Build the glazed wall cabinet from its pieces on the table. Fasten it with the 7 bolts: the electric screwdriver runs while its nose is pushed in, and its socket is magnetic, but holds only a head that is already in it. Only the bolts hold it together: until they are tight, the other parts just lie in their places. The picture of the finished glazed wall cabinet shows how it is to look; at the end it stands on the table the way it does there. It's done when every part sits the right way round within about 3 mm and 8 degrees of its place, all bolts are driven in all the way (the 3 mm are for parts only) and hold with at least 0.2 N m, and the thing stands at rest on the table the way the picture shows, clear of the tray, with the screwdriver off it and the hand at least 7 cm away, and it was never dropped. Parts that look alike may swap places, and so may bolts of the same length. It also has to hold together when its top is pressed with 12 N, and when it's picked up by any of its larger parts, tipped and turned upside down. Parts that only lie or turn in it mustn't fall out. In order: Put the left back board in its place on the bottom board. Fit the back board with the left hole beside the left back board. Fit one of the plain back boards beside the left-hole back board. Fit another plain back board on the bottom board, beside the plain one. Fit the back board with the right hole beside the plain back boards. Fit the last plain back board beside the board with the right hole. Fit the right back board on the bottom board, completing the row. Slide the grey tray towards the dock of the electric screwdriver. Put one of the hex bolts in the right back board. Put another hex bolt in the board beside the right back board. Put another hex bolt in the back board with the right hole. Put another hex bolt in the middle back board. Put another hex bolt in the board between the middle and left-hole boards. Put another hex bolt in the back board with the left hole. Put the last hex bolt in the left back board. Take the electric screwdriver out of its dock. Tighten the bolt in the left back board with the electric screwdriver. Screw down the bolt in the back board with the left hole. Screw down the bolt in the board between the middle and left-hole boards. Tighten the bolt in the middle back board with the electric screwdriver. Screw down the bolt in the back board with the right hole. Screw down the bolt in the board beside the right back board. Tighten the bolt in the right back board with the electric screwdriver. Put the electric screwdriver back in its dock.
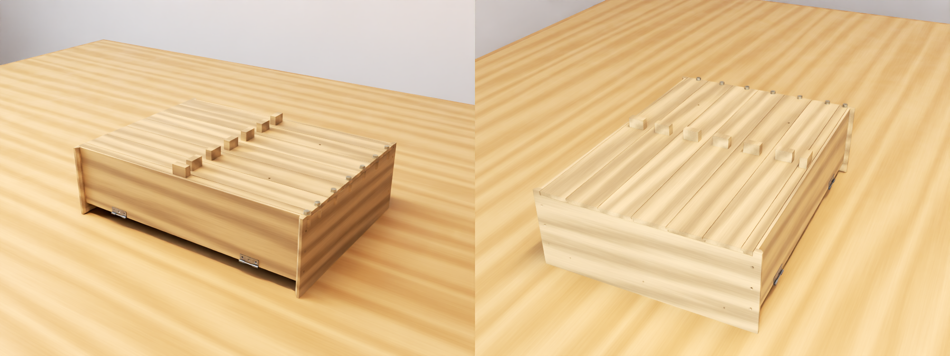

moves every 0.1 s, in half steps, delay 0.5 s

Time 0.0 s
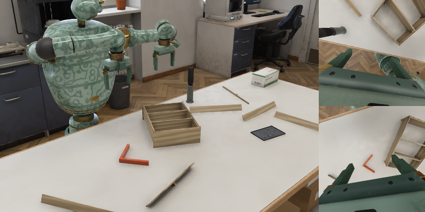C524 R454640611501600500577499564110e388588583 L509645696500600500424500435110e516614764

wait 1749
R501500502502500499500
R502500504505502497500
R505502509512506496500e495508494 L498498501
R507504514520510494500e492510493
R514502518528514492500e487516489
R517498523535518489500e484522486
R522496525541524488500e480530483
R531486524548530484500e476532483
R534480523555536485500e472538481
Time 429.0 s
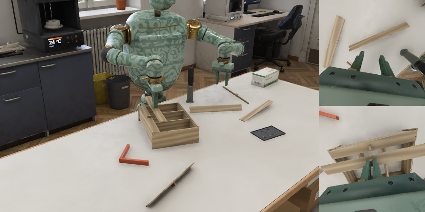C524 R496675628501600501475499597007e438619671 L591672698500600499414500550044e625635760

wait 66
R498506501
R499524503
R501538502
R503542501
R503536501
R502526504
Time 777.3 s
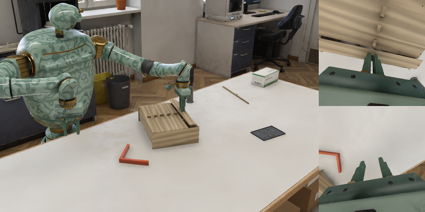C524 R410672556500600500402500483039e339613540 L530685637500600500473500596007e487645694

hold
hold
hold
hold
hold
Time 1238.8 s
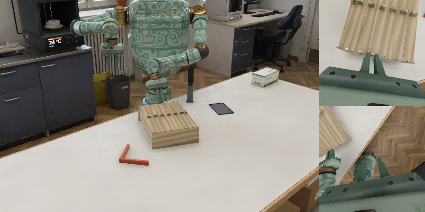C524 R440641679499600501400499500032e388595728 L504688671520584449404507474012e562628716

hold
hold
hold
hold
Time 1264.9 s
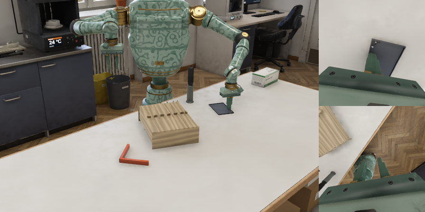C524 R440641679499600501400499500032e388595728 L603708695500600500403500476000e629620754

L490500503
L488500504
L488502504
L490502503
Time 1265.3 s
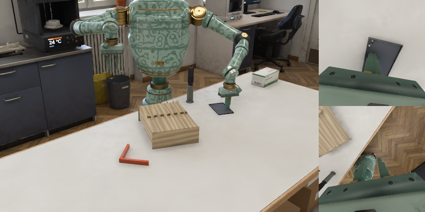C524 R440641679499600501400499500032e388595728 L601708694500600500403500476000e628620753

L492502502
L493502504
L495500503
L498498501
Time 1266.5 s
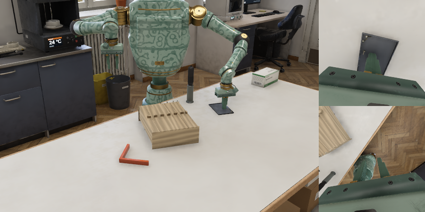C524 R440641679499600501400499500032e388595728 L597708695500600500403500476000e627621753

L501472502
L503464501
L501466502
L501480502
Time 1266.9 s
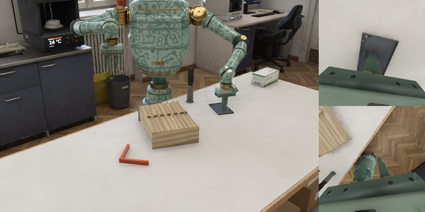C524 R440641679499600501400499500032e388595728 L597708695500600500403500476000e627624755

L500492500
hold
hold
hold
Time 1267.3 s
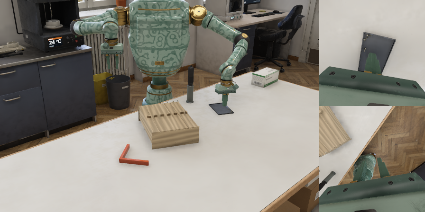C524 R440641679499600501400499500032e388595728 L597703695500600499403500476000e628622755

hold
hold
hold
hold
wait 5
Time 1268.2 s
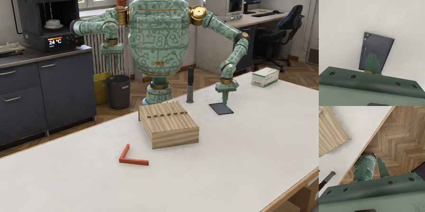C524 R440641679499600501400499500032e388595728 L597701695500600500403500476000e629620755

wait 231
L502500499502508499500
L504500498505520497500
L508502498511534494500
L512502496512546494500
L516502496513556491500
L518504495515560490500
L518504495517562489500
L517502493517562489500
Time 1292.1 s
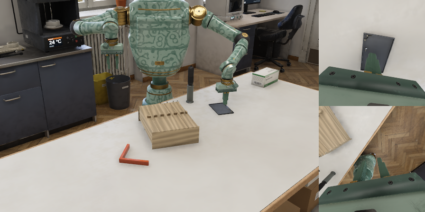C524 R440641679499600501400499500032e388595728 L598701695502600502401502485000e628621755

L518502495517562489500
L520502494517562489500
L520502492517562489500
L520502492517562489500
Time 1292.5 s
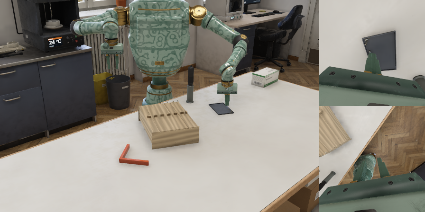C524 R440641679499600501400499500032e388595728 L602702694512599511406508533000e624623749

L519500490515560490500
L518500491515556490500
L514502493511546492500
L510502493508534494500
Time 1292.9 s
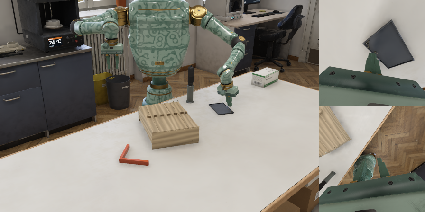C524 R440641679499600501400499500032e388595728 L605703692525596515427508568000e622624746

L505500497505520497500
L502500499502508499500
hold
hold
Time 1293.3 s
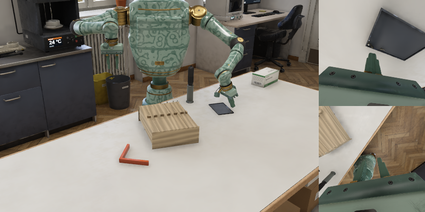C524 R440641679499600501400499500032e388595728 L609703690538592512463503593000e620625743

hold
hold
hold
hold
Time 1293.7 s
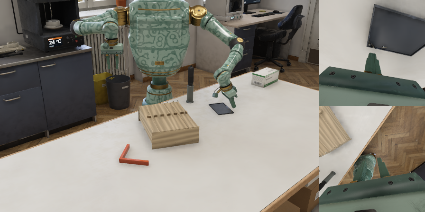C524 R440641679499600501400499500032e388595728 L610703689541591510475500597000e619625743

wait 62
L499508503
L499518503
L499518503
L498514501
L497508499
L497504499
L497502499
L496500500
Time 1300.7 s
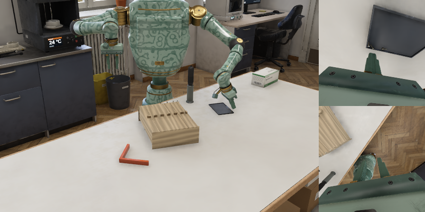C524 R440641679499600501400499500032e388595728 L610705690541591510475500597000e618626743

L493500499
L492502497
L495502498
L495502498
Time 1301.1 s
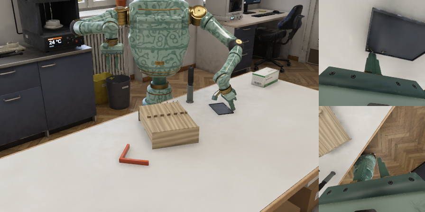C524 R440641679499600501400499500032e388595728 L609708690541591510475500597000e617628743

L493502499
L491502500
L488500499
L487498498
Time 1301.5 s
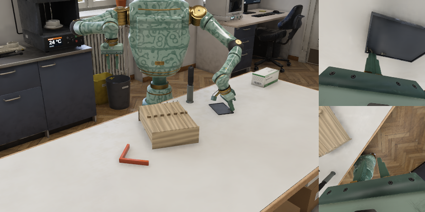C524 R440641679499600501400499500032e388595728 L608708689541591510475500597000e617628742

L487498496
L485498497
L485500497
L487500496
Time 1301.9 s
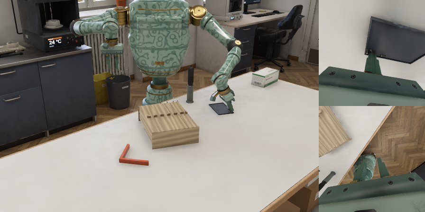C524 R440641679499600501400499500032e388595728 L607709689541591510475501597000e616629742

L486500494
L486498494
L489494497
L495486498
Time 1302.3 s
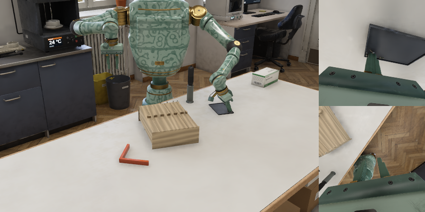C524 R440641679499600501400499500032e388595728 L604709688541591510475500597000e614629740

L498476501
L502470504500500504514
L504478512498502513507
L505494518495502521510
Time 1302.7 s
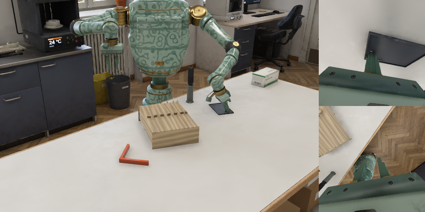C524 R440641679499600501400499500032e388595728 L600709687541591510475500597000e612630739

L505506522494502528500
L506508524493504533509
L506506524493504533500
L505506522493504533504
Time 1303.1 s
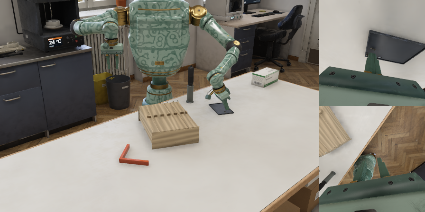C524 R440641679499600501400499500032e388595728 L600704687538592510475500597008e616627741

L503506519494502528500
L501504515495502521500
L500502509498500513500
L502500504498500505500
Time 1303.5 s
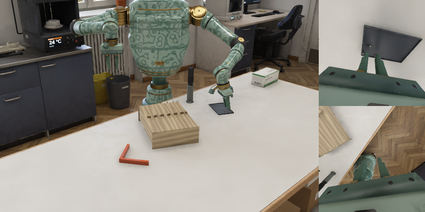C524 R440641679499600501400499500032e388595728 L601704691522597505477500597020e622625747

hold
hold
hold
hold
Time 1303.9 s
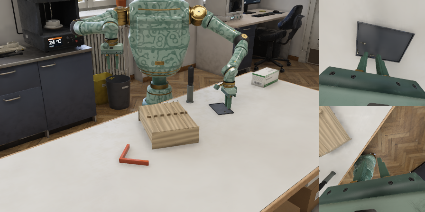C524 R440641679499600501400499500032e388595728 L602706695501600500479500598024e629622756

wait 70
L498502501500500500503
L498510501500502500500
L498516501500504500496
L501516502500504500500
L501512502
L501508502
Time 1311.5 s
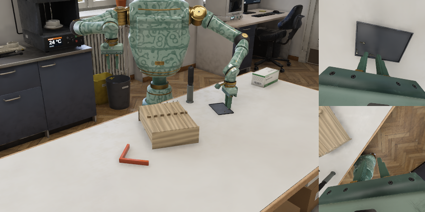C524 R440641679499600501400499500032e388595728 L602706695500600500479500598024e629622756

L500504500
hold
hold
hold
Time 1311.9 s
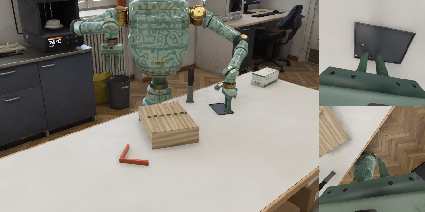C524 R440641679499600501400499500032e388595728 L602709695500600500481500598023e628623756

hold
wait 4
L498500501500500500477
hold
hold
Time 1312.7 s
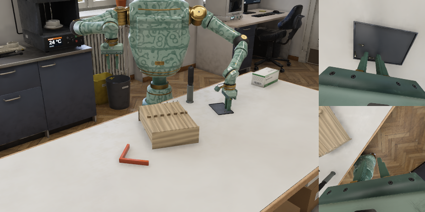C524 R440641679499600501400499500032e388595728 L602710695500600500482500598023e627624756

hold
hold
L501500502
hold
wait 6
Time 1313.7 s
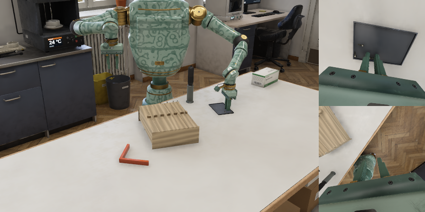C524 R440641679499600501400499500032e388595728 L602710695500600500482500598014e627624756

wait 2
L500498500
L500490500500498500500
L498484501500494500500
L497488504500480500500
L496494505500466500500
L493498504500452500500
L490500503500444500500
L488500504500442500500
L491500505500442500500
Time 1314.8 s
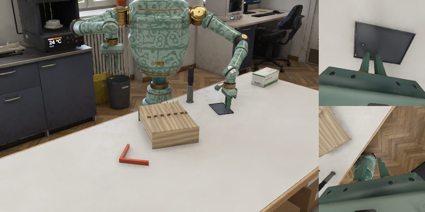C524 R440641679499600501400499500032e388595728 L602708696500600500478500598014e628623756

L491500505500440500500
L491498505500438500500
L493498504500438500500
L493500504500440500500
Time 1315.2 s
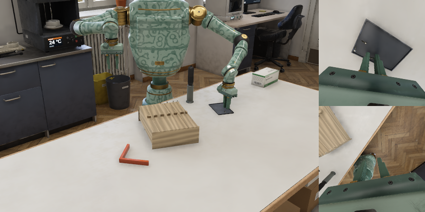C524 R440641679499600501400499500032e388595728 L600708696500600500440500580014e628623756

L491500505500440500500
L491500505500440500500
L491498505500440500500
L491498505500440500500
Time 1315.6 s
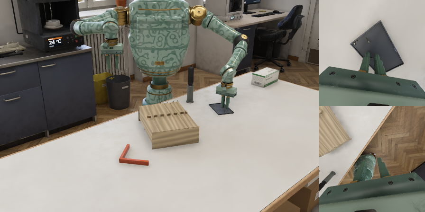C524 R440641679499600501400499500032e388595728 L598708697500600500411500546014e628624757

L491500505500440500500
L491500505500440500500e501496497
L491498505500440500500
L493498504500446500500
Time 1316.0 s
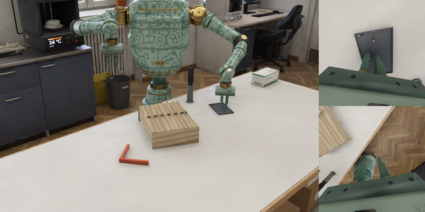C524 R440641679499600501400499500032e388595728 L596708698500600500400500503014e628624757

L493500504500456500500
L495500503498466501500
L496504502498480501500
L498508501500492500500
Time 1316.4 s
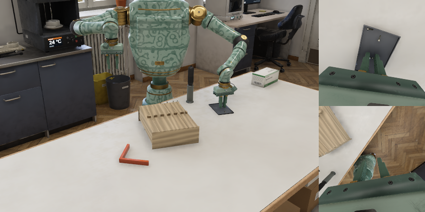C524 R440641679499600501400499500032e388595728 L595708699500600500407500464014e628624757

L498510501
L501508502
hold
hold
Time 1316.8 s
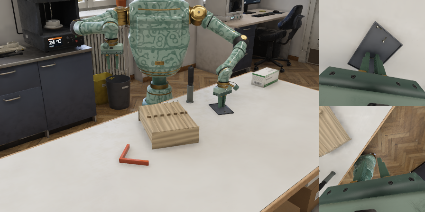C524 R440641679499600501400499500032e388595728 L594708699500600499422500438014e628624757

L500498500
hold
hold
hold
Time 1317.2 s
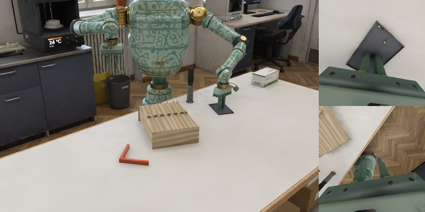C524 R440641679499600501400499500032e388595728 L593710699500600500423500437014e627625757

hold
hold
L500500500500500500515
L500500500500500500508
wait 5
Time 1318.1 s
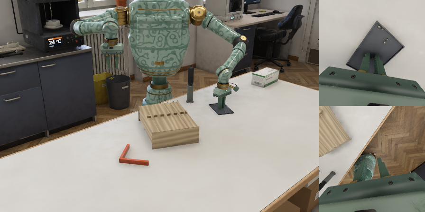C524 R440641679499600501400499500032e388595728 L594710699500600500423500437014e627625757

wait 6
L499490503
L499478503500500500503
L507474492496500497500
L517480480489500492487
L526486468484500486500
L535492459479500482486
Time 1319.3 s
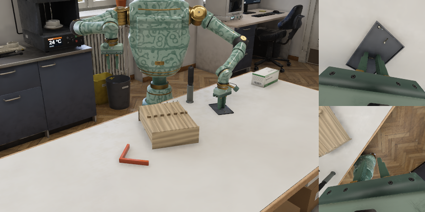C524 R440641679499600501400499500032e388595728 L593709699500600500423500437022e627625757

L539494455474500480500
L539496455473500478495
L537494458475500479500
L532496463477500483500
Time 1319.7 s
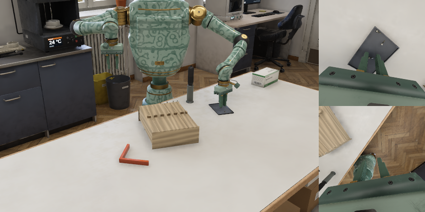C524 R440641679499600501400499500032e388595728 L597705696506600493423500437012e628623757

L524504472482500487500
L514514484489500492500
L507518492495500496500
L501514497
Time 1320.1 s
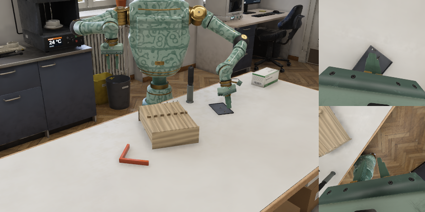C524 R440641679499600501400499500032e388595728 L605704686520595475423500437000e628624757

L499508503
L497504504
L496502505
L496502505
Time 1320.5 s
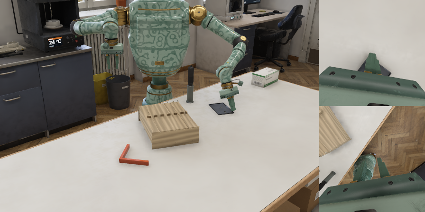C524 R440641679499600501400499500032e388595728 L608706682526591467423500437000e626626757

L495500507
hold
L496498505
L496500505
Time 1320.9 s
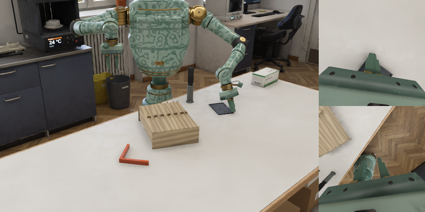C524 R440641679499600501400499500032e388595728 L608707682527591467423500437000e626627757

L495500507
L493498508
L493498508
L493498508
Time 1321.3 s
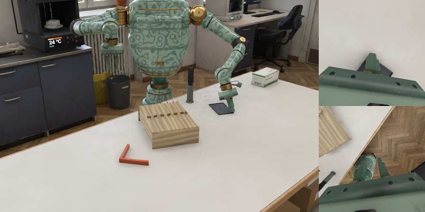C524 R440641679499600501400499500032e388595728 L607708683527591467423500437000e626627757

L494500510
L492500511
L495492507
L497480504
